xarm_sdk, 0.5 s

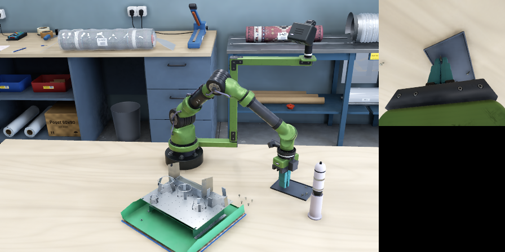R 199 417 26, 0 0 -100, -71 70 0, 6. Camera 1553 246 907, -90 -13 -42, -12 99 -4
arm.set_servo_cartesian([199.1, 417.2, 26.4, 180.0, 0.0, -134.8])
arm.set_gripper_position(55)

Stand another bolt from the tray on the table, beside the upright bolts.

arm.set_servo_cartesian([198.1, 415.3, 26.3, 180.0, 0.0, -170.2])
arm.set_gripper_position(1)
